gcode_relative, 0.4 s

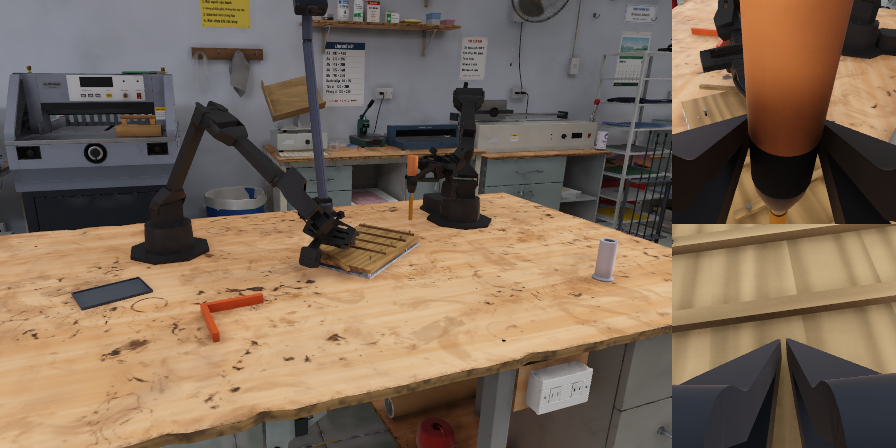R 281 -30 796, -41 62 -67, 84 55 0, 3. L 211 196 954, 12 -95 -30, -99 -13 0, 30. Camera 1417 -471 1230, -90 33 -29, 34 94 1

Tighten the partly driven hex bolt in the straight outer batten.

T2 G91 G1 X-0.1 Y0.1 Z-0.3 A0.0 B0.0 C0.0 S19.7
